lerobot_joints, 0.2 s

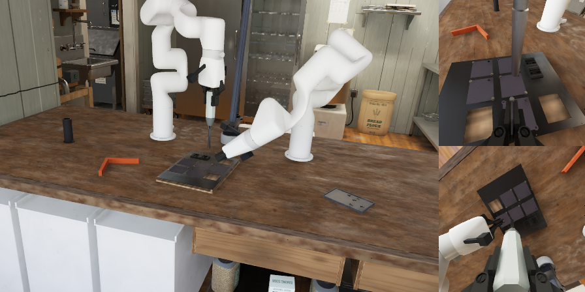R joints 41 -7 5 114 1 72 80, 362 -4 292, 1 1 -100, -55 -84 -1, 34. L joints 128 -35 -107 143 40 30 -124, 383 54 80, -22 -75 -62, -96 27 1, 2. Camera 1652 373 604, -91 -24 -35, -27 96 5
{"right_j1.pos": 41.5, "right_j2.pos": -7.3, "right_j3.pos": 5.4, "right_j4.pos": 114.4, "right_j5.pos": 0.5, "right_j6.pos": 72.3, "right_j7.pos": 79.9, "right_grip.pos": 38, "left_j1.pos": 128.0, "left_j2.pos": -34.8, "left_j3.pos": -107.2, "left_j4.pos": 143.4, "left_j5.pos": 39.8, "left_j6.pos": 29.9, "left_j7.pos": -124.1, "left_grip.pos": 2}

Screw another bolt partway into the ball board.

{"right_j1.pos": 41.5, "right_j2.pos": -7.3, "right_j3.pos": 5.4, "right_j4.pos": 114.2, "right_j5.pos": 0.5, "right_j6.pos": 72.5, "right_j7.pos": 79.9, "right_grip.pos": 0, "left_j1.pos": 130.5, "left_j2.pos": -38.4, "left_j3.pos": -106.9, "left_j4.pos": 144.2, "left_j5.pos": 41.9, "left_j6.pos": 24.1, "left_j7.pos": -125.0, "left_grip.pos": 0}
